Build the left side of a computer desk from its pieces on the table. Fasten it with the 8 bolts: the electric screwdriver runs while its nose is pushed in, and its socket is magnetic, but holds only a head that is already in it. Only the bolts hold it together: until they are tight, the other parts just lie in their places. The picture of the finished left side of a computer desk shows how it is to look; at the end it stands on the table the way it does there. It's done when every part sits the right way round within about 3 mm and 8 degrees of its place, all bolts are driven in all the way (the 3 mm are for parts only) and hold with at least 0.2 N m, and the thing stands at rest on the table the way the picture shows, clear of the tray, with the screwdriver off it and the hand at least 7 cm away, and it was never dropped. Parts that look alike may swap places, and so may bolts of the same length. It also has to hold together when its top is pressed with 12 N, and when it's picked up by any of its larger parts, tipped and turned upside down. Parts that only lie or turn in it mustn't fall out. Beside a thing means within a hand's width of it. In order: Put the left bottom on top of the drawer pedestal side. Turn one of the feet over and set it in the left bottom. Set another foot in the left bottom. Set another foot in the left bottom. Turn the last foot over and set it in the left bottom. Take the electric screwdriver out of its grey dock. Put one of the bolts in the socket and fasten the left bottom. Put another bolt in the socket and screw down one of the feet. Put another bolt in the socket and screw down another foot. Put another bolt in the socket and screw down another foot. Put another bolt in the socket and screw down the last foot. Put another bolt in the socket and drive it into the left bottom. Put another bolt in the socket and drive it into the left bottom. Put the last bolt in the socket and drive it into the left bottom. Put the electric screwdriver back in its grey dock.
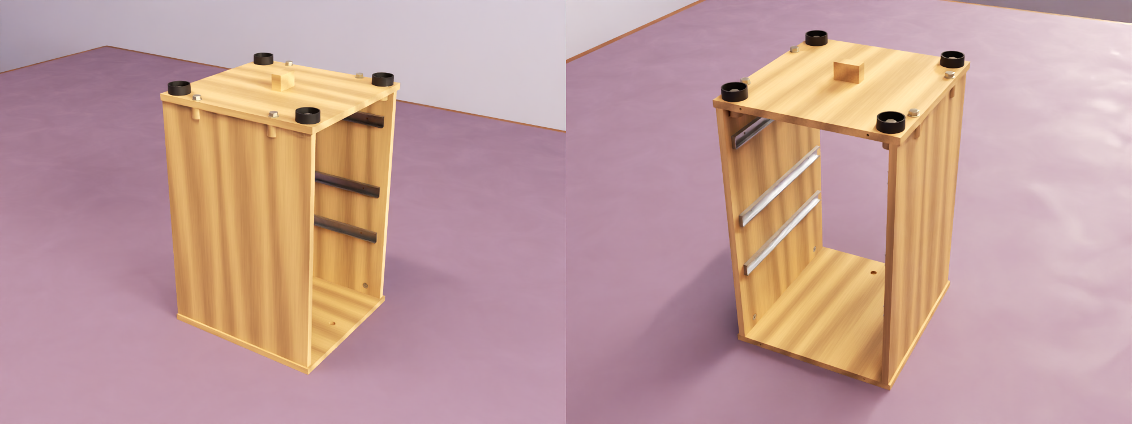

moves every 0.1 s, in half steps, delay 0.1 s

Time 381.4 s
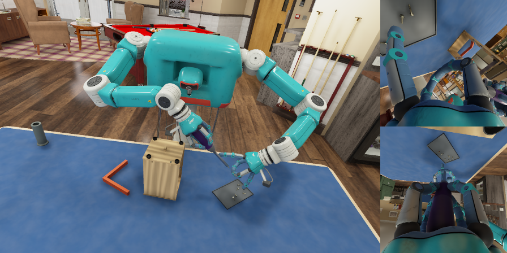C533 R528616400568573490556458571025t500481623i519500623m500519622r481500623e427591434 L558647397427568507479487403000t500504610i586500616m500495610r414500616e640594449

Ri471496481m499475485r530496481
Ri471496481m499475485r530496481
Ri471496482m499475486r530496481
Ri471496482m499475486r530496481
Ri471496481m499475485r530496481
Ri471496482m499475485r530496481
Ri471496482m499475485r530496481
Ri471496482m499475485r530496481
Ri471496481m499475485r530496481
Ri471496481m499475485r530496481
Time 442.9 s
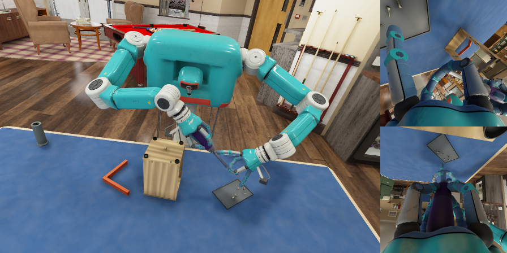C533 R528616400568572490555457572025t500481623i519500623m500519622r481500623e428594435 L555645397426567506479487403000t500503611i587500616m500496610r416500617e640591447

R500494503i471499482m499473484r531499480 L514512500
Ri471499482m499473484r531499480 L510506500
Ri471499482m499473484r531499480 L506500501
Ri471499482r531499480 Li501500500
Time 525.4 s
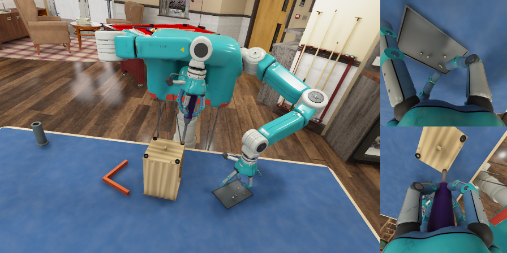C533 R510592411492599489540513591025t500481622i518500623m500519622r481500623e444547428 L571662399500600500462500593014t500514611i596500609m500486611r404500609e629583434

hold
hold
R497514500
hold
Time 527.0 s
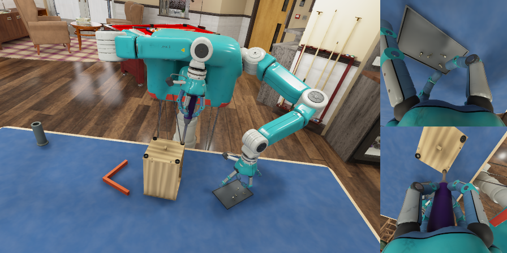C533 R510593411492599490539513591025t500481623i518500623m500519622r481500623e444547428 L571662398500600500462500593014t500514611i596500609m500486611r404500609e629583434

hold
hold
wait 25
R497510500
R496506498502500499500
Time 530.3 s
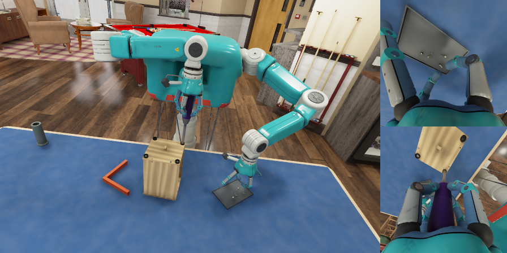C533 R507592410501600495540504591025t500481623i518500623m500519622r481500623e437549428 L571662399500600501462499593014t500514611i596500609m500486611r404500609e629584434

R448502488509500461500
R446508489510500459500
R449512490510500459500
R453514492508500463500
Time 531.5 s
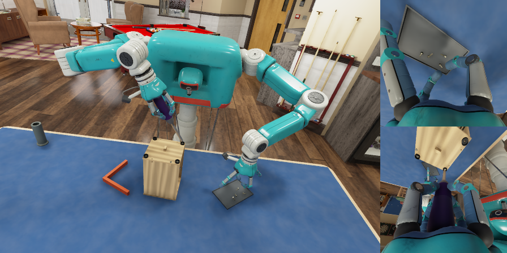C533 R491591405547588504537476590025t500481623i518500623m500519622r481500623e405566437 L571662398500600501462499593014t500514611i596500609m500486611r404500609e629584434

R529482492506530474500
R539492489509538467500e490526510
R539496489510534469500
R530496494507524475500
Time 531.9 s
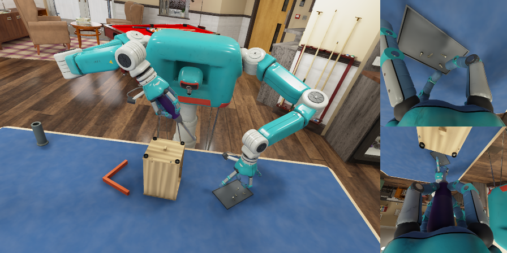C533 R498588403564577495551463578025t500481623i518500623m500519622r481500623e403569439 L571662398500600500462500593014t500514611i596500609m500486611r404500609e629584434

R518500497504514485500
hold
hold
hold
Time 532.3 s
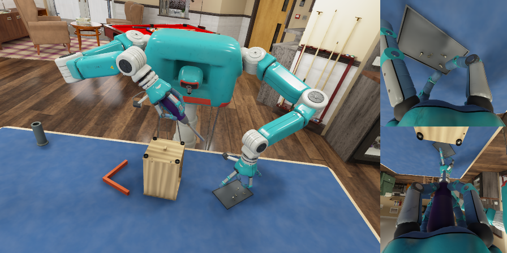C533 R501589402570571491553456572025t500481623i518500623m500519622r481500623e403573439 L571662398500600501462500593014t500514611i596500609m500486611r404500609e629583434

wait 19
Rm499473484
Rm499473484
Rm499473484
Ri471499482m499473484
Ri471499482m499473484r530499481
Ri471499482m499473484r530499481
Ri471499482m499473484r530499481
Ri471499482m499473484r530499481
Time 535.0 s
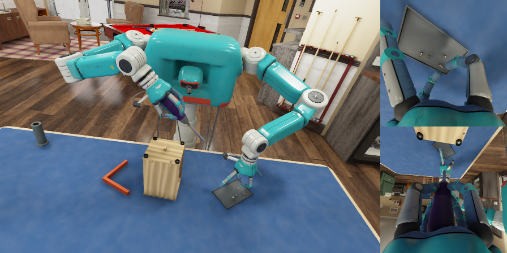C533 R501589402570571491553456572025t500481623i518500623m500519622r481500623e403573439 L571662398500600501462500593014t500514611i596500609m500486611r404500609e629583434

Ri471499482m499473484r530499481
Ri471499482m499473484r530499481
Ri471499482m499473484r530499481
Ri471499482m499473484r530499481
Ri471499482m499473484r530499481
Ri471499482m499473484r530499481
Ri471499482m499473484r530499481
Ri471499482m499473484r530499481
Ri471499482m499473484r530499481
Ri471499482m499473484r530499481
Ri471499482m499473484r530499481
Ri471499482m499473484r530499481
Ri471499482m499473484r530499481
Ri471499482m499473484r530499481
Ri471499482m499473484r530499481 L498506501500498500500t500498499i499500501m500504498r501500501
Ri471499482m499473484r530499481 L498516501500494500500t500496498i496500504m500507496r505500504
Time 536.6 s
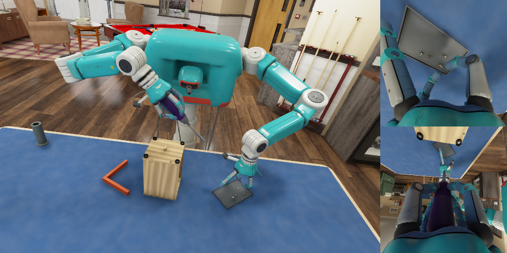C533 R501589402570571491553456572025t500481623i518500623m500519622r481500623e403573439 L571662398500600501462500593014t500514611i596500609m500486611r404500609e629583434

Ri471499482m499473484r530499481 L498530504500492500500t500499500i500500499m500501500r499500500
Ri471499482m499473484r530499481 L498538504498490501500i501500499
Ri471499482m499473484r530499481 L498538504498490501500m500497502
Ri471499482m499473484r530499481 L500532503t500501501i502500498
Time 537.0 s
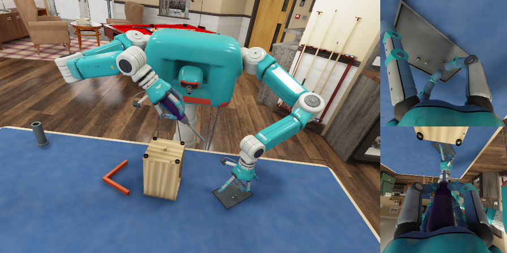C533 R501589402570571491553456572025t500481623i518500623m500519622r481500623e403573439 L570671399500600500456499590010t500512611i594500611m500488611r404500609e627589434

Ri471499482m499473484r530499481 L500520503499498498500i503500497
Ri471499482m499473484r530499481 L500510503
Ri471499482m499473484r530499481 Li502500498
Ri471499482m499473484r530499481 L501498502
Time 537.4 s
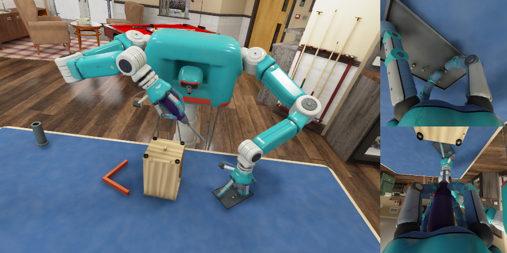C533 R501589402570571491553456572025t500481623i518500623m500519622r481500623e403573439 L570674399500600500455500589011t500512611i594500611m500488611r404500608e626590434

Ri471499482m499473484r530499481 Li503500497
Ri471499482m499473484r530499481 Li502500498
Ri471499482m499473484r530499481
Ri471499482m499473484r530499481
Ri471499482m499473484r530499481 Li503500497m500499501
Ri471499482m499473484r530499481
Ri471499482m499473484r530499481 Lt500496500m500504500
Ri471499482m499473484r530499481
Ri471499482m499473484r530499481 Lt500495500m500505500
Ri471499482m499473484r530499481 Lt500496500m500505500
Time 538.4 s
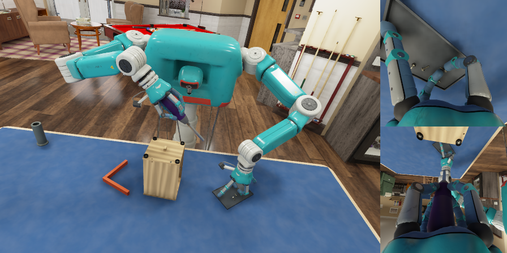C533 R501589402570571491553456572025t500481623i518500623m500519622r481500623e403573439 L570675399500600500455500589005t500509611i593500611m500491611r404500608e626591434

Ri471499482m499473484r530499481 Lt500496500m500504500
Ri471499482m499473484r530499481 Lt500496500m500505500
Ri471499482m499473484r530499481 Lt500499499i502500498m500502498r501500501
Ri471499482m499473484r530499481 Lt500498497i499500500m500505496r504500503
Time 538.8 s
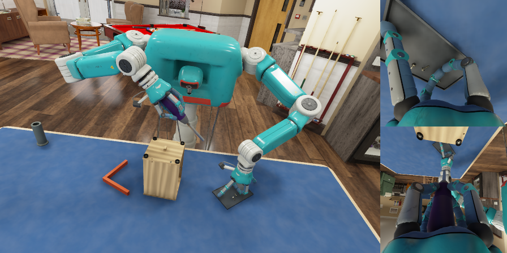C533 R501589402570571491553456572025t500481623i518500623m500519622r481500623e403573439 L570674399500600500455500589000t500506611i593500611m500494611r404500608e626590434

Ri471499482m499473484r530499481 Li497500502r505500504
Ri471499482m499473484r530499481 Lt500496498i496500503m500505497r505500504
Ri471499482m499473484r530499481 L501498502i496500503r505500504
Ri471499482m499473484r530499481 Lr505500504
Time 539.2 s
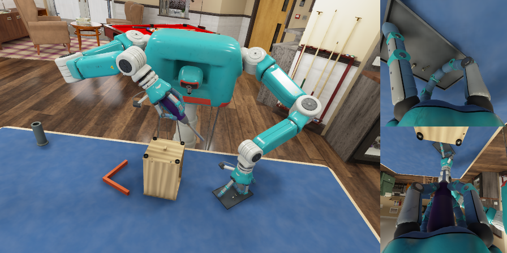C533 R501589402570571491553456572025t500481623i518500623m500519622r481500623e403573439 L570674399500600500455500589000t500506610i591500613m500495610r408500612e626590434

Ri471499482m499473484r530499481 Li497500502r506500504
Ri471499482m499473484r530499481 Li497500502r506500504
Ri471499482m499473484r530499481 Lm500506496r506500504
Ri471499482m499473484r530499481
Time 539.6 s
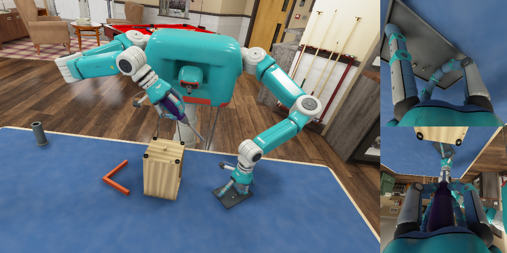C533 R501589402570571491553456572025t500481623i518500623m500519622r481500623e403573439 L570674398500600500455500589000t500505611i589500614m500494611r413500615e626590434

Ri471499482m499473484r530499481 Lr506500503
Ri471499482m499473484r530499481 Lr506500503
Ri471499482m499473484r530499481 Lr506500503
Ri471499482m499473484r530499481 Lr504500503
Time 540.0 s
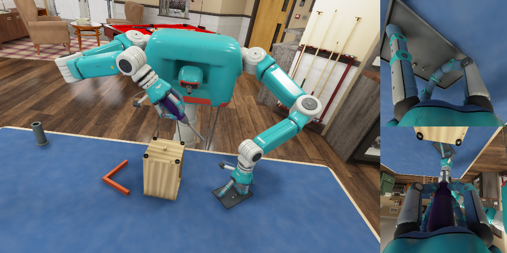C533 R501589402570571491553456572025t500481623i518500623m500519622r481500623e403573439 L570674399500600500455500589000t500505611i589500615m500494611r415500616e626590434

Ri471499482m499473484r530499481
Ri471499482m499473484r530499481
Ri471499482m499473484r530499481 Lr505500503
Ri471499482m499473484r530499481
Ri471499482m499473484r530499481
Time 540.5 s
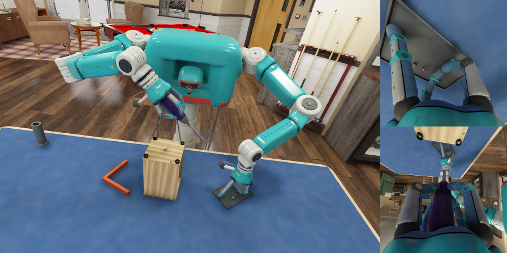C533 R501589402570571491553456572025t500481623i518500623m500519622r481500623e403573439 L570674398500600500455500589000t500505611i589500615m500495611r415500617e626590434

Ri471499482m499473484r530499481
Ri471499482m499473484r530499481
Ri471499482m499473484r530499481
Ri471499482m499473484r530499481
Ri471499482m499473484r530499481
Ri471499482m499473484r530499481
Ri471499482m499473484r530499481
Ri471499482m499473484r530499481
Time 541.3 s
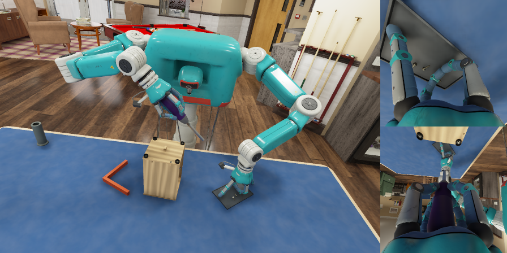C533 R501589402570571491553456572025t500481623i518500623m500519622r481500623e403573439 L570674398500600500455500589000t500505611i589500615m500495611r415500617e626590434

Ri471499482m499473484r530499481 L502498503
Ri471499482m499473484r530499481 L501494502
R502496503i471499482m499473484r530499481 L501484502501492502500
R504498502i471499482m499473484r530499481 L501472502502482506500i499500501r504500502
R514508502i471499482m499473484r530499481 L501462502504466512500r503500501
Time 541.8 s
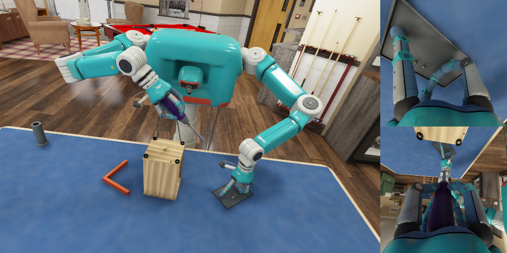C533 R501589402570571491553456572025t500481623i518500623m500519622r481500623e403573439 L570671399498600500449499586000t500504610i584500618m500495611r419500619e628589435

R527520500i471499483m499473484r530499481 L503456500504448517500r502500501
R544538500i471499483m499473484r530499481 L504456499508434521500
R558552498i471499482m499473484r530499481 L506456501513426525500
R565560498i471499482m499473484r530499481 L506454501517424524500
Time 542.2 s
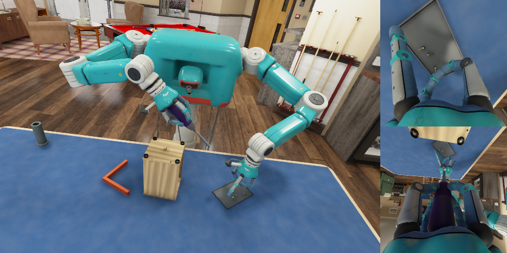C533 R510598401570571491553456572025t500481623i519500623m500519622r481500623e410578437 L571663399482598502417484554000t500504610i586500617m500495611r421500620e635587440

R565560498i471499482m499473484r530499481 L504454499520426525500
R562558498i471499482m499473484r530499481 L503456500525426524500
R557552497i471499482m499473484r530499481 L503456500527428525500
R542538500i471499482m499473484r530499481 L503456500531430522500
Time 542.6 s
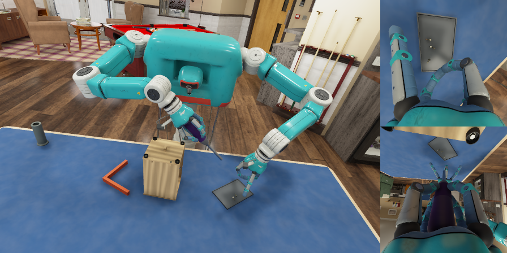C533 R524611400570571491553456572025t500481623i519500623m500519622r481500623e421585434 L571653398463593504407463499000t500504610i586500617m500495611r421500620e641584445

R526524502i471499482m499473484r530499481e523508494 L504456502535430522500
R513508501t500519490i471499482m499473484r530499481 L506458501539432524500e521486519
Ri471499482m499473484r530499481 L510464497542434524500
Ri471499482m499473484r530499481 L519474492545436522500
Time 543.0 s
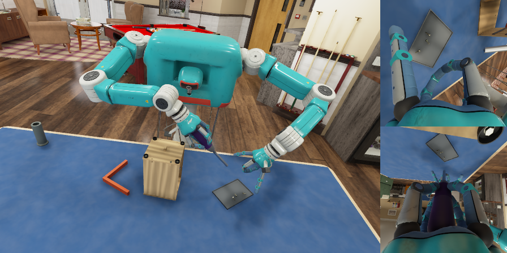C533 R528615400570571491553456572025t500480623i519500623m500519622r481500623e424586433 L572645398445583505430457443000t500504610i586500617m500495610r421500620e645582450

Ri471499482m499473484r530499481 L524486493548440520500
Ri471499482m499473484r530499481 L526500492548444520500
Ri471499482m499473484r530499481 L523510491545450519500
Ri471499482m499473484r530499481 L517514496536462516500
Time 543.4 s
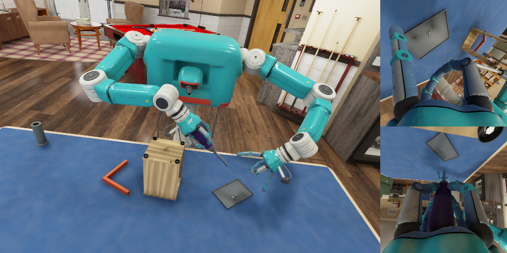C533 R528615400570571491553456572025t500480623i519500623m500519622r481500623e424586433 L576644396432573507463474411000t500504610i586500617m500495610r421500620e647583452

Ri471499482m499473484r530499481 L509510499524478510500
Ri471499482m499473484r530499481 L503504500512490504500
Ri471499482m499473484r530499481 L501500502503496500500
Ri471499482m499473484r530499481
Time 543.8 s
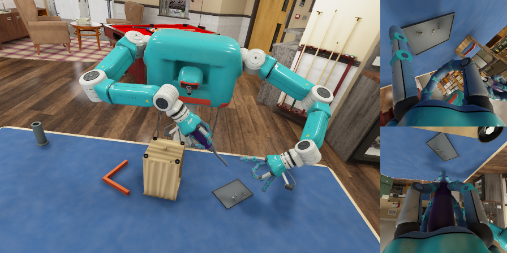C533 R528615400570571491553456572025t500480623i519500623m500519622r481500623e424586433 L578647395427568507479487403000t500504610i586500617m500495610r421500620e646586453

Ri471499482m499473484r530499481 L500496503
Ri471499482m499473484r530499481
Ri471499482m499473484r530499481
Ri471499482m499473484r530499481
Ri471499482m499473484r530499481
Ri471499482m499473484r530499481
Ri471499482m499473484r530499481
Ri471499482m499473484r530499481
Ri471499482m499473484r530499481
Ri471498482m499473484r530499481
Ri471498482m499473484r530498481
Ri471498482m499473484r530498481
Ri471498482m499473484r530498481
Ri471498482m499473484r530498481
Ri471498482m499473484r530498481
Ri471498482m499473484r530498481
Ri471498481m499473484r530498481
Ri471498481m499473484r530498481
Ri471498481m499473484r530498481
Ri471498482m499473484r530498481
Ri471498482m499473484r530498481
Ri471498482m499473484r530498481 L497496502
Ri471498482m499473484r530498481 L485498503i501500499r499500499
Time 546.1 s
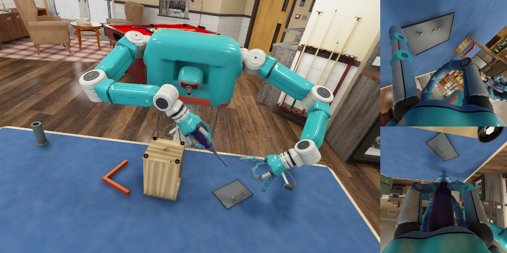C533 R528615400570571491553456572025t500480623i518500623m500519622r481500623e424586433 L578647395427568507479487403000t500504610i586500617m500495610r421500620e647586454

Ri471498482m499473484r530498481 L468500503
Ri471498482m499473484r530498481 L445502505r498500499
Ri471498482m499473484r530498481 L431502507
Ri471498482m499473484r530498481 L431498507
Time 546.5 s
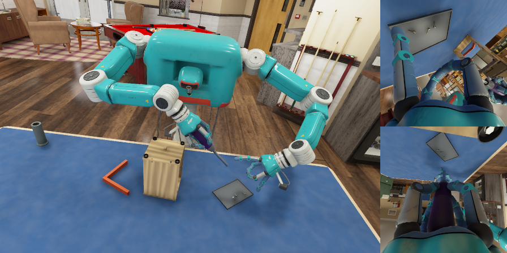C533 R528615400570571491553456572025t500480623i518500623m500519622r481500623e424586433 L569648396427568507479487403000t500504610i584500618m500495610r420500619e644588450

Ri471498482m499473484r530498481 L441494507
Ri471498482m499473484r530498481 L460490506
Ri471498482m499473484r530498481 L476490505i504500497
Ri471498482m499473484r530498481
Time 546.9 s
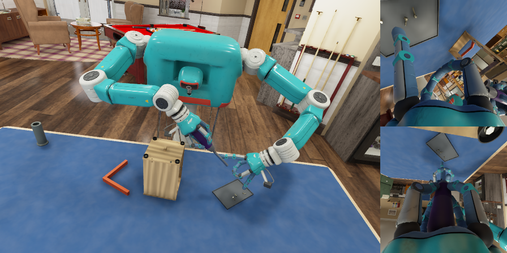C533 R527615400570571491553456572025t500480623i518500623m500519622r481500623e424586433 L558647397427568507479487403000t500504610i584500618m500495610r419500619e641589447

Ri471498482m499473484r530498481
Ri471498482m499473484r530498481
Ri471498482m499473484r530498481
Ri471498482m499473484r530498481
Ri471498482m499473484r530498481
Ri471498482m499473484r530498481 L500496503
Ri471498482m499473484r530498481
Ri471498482m499473484r530498481
Ri471498482m499473484r530498481
Ri471498482m499473484r530498481
Ri471498482m499473484r530498481
Ri471498482m499473484r530498481
Ri471498482m499473484r530498481
Ri471498481m499473484r530498481
Ri471498481m499473484r530498481
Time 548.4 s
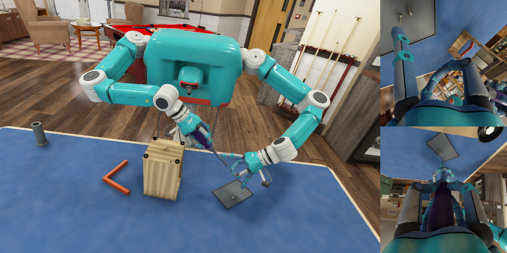C533 R528615400570571491553456572025t500480623i518500623m500519622r481500623e424586433 L557647397427568507479487403000t500504610i585500618m500495610r419500619e641589447

Ri471498482m499473484r530498481
Ri471498482m499473484r530498481
Ri471498482m499473484r530498481
Ri471498481m499473484r530498481
Ri471498481m499473484r530498481
Ri471498481m499473484r530498481
Ri471498482m499473484r530498481
Ri471498482m499473484r530498481
Ri471498481m499473484r530498481
Ri471498481m499473484r530498481
Ri471498481m499473484r530498481
Ri471498482m499473484r530498481
Ri471498482m499473484r530498481
Ri471498481m499473484r530498481
Ri471498481m499473484r530498481
Ri471498481m499473484r530498481
Ri471498481m499473484r530498481
Ri471498481m499473484r530498481
Ri471498481m499473484r530498481 L497492502
Ri471498481m499473484r530498481 L491484501
Ri471498481m499473484r530498481 L487480502
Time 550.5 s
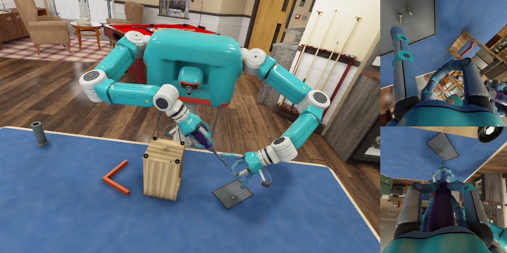C533 R528615400570571491553456572025t500480623i518500623m500519622r481500623e424586433 L557646397427568507479487403000t500504610i585500617m500495610r419500619e640589447

Ri471498481m499473484r530498481 L485478503
Ri471498481m499473484r530498481 L485480503
Ri471498481m499473484r530498481 L488482504
Ri471498481m499473484r530498481 L491486504
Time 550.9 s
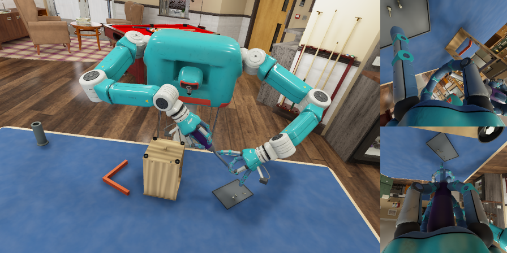C533 R528615400570571491553456572025t500480623i518500623m500519622r481500623e424586433 L554643397427568507479487403000t500504610i585500617m500495610r419500619e640587446

Ri471498481m499473484r530498481 L494488502
Ri471498482m499473484r530498481
Ri471498482m499473484r530498481 L497494502
Ri471498482m499473484r530498481
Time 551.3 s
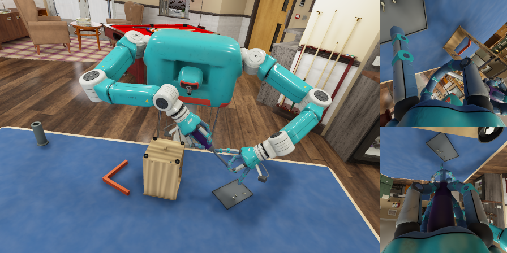C533 R527615400570571491553456572025t500480623i518500623m500519622r481500623e424586433 L553642397427568507479487403000t500504610i586500617m500495611r419500619e640587445

Ri471498482m499473484r530498481
Ri471498482m499473484r530498481
Ri471498482m499473484r530498481
Ri471497482m499473484r530498481
Ri471497482m499473484r530497481
Ri471497482m499473484r530497481
Ri471497482m499473484r530497481
Ri471497482m499473484r530497481
Ri471497482m499473484r530497481
Ri471497482m499473484r530497481
Ri471497482m499473484r530497481
Ri471497482m499473484r530497481
Ri471497482m499473484r530497481
R500496503493494500500i471497482m499473484r530497481
R500496503477478502500i471497482m499473484r530497481
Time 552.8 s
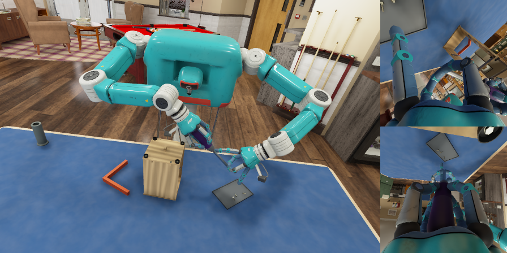C533 R527615400570571491554456572025t500480623i518500623m500519622r481500623e424586433 L553642397427568507479487403000t500504610i586500617m500495611r419500619e640587445

R500496503463464504500i471497482m499473484r530497481
R501496504457458506500i471497481m499473484r530497481
R502494503463464504500i471497481m499473484r530497481
R501494502480480502500i471497481m499473484r530497481
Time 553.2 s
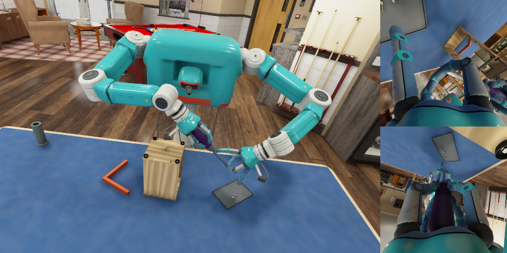C533 R527615400570571491535477591025t500480623i518500623m500519622r481500623e424585433 L553641397427568507479487403000t500504610i586500617m500495610r419500619e640587445

R500494500503502500500i471497482m499473484r530497481
R500494500529530496500i471497482m499473484r530497481
R503494500550550494500i471497482m499473484r530497481
R501496502557556494500i471497482m499473484r530497481
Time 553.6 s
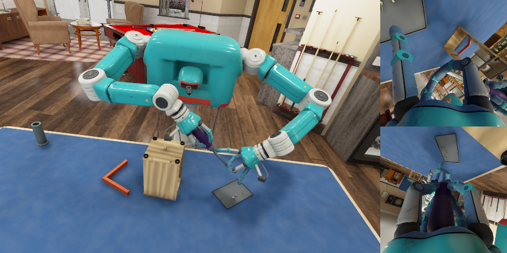C533 R527615400570571491541471587025t500480623i518500623m500519622r481500623e424585433 L552641397427568507479487403000t500504610i586500617m500496610r419500619e640587445

R500496500557558494500i471497482m499473484r530497481
R497496500557558494500i471497482m499473484r530497481
R498496501550548494500i471497482m499473484r530497481
R498496501527524496500i471497482m499473484r530497481 Lm500504498
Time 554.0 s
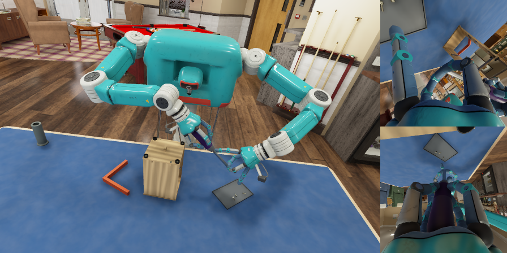C533 R527615400569571491565443549025t500480623i518500623m500519622r481500623e425587433 L552641397427568507479487403000t500504611i586500617m500496610r419500619e640587445

R500496503497498500500i471497482m499473484r530497481
R500496503466468504500i471497482m499473484r530497481
R501496504445446505500i471497482m499473484r530497481 Lt500497498
R501496504437438505500i471497481m499473484r530497481
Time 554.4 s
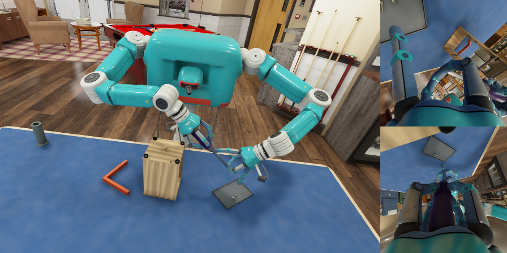C533 R527615400569571492565442549025t500480623i518500623m500519622r481500623e425587433 L553641397427568507479487403000t500504611i586500617m500497610r419500619e640587445

R501496502439438507500i471497482m499473484r530497481
R501494502439440507500i471497482m499473484r530497481
R501494502447450505500i471497482m499473484r530497481 Lm500504498
R500496503472472502500i471497481m499473484r530497481
